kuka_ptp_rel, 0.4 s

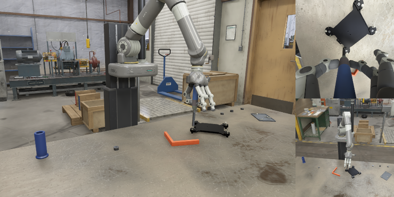R joints -28 35 -7 116 -14 31 19, 531 161 142, 9 -8 -99, 100 3 9, 23, tips 0 -26 157, 30 95 177, 0 20 160, -30 95 176. Torso joints 815. Base. Camera 1361 -598 426, -85 48 -22, 49 87 0

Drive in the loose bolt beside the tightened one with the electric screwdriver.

PTP_REL {A1 -0.01, A2 0.39, A3 0.00, A4 -0.10, A5 0.09, A6 -0.33, A7 0.14}
GRIP(7.7)
